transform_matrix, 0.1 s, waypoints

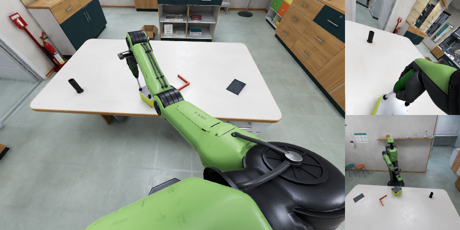R 742 -55 996, 0 0 -100, 97 23 0, 28, tips 14 24 124, 23 67 126, 5 67 125, -10 43 56. Base. Head -22 56. Camera 114 -27 1435, 52 -21 -83, -38 -93 0
matrix: -0.225 0.974 0.000 0.742 0.974 0.225 -0.004 -0.055 -0.004 0.000 -1.000 0.996; gripper: 0.028; thumb: 0.014 0.024 0.124; index: 0.023 0.067 0.126; middle: 0.005 0.067 0.125; ring: -0.010 0.043 0.056
base: 0.000 0.000 0.000
head: -0.385 0.977

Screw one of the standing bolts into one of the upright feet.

matrix: -0.224 0.975 -0.002 0.742 0.975 0.224 -0.006 -0.055 -0.005 -0.004 -1.000 0.992; gripper: 0.013; thumb: 0.017 0.056 0.112; index: 0.021 0.050 0.119; middle: 0.006 0.052 0.119; ring: -0.010 0.042 0.056
base: 0.000 0.000 -0.001
head: -0.385 0.975
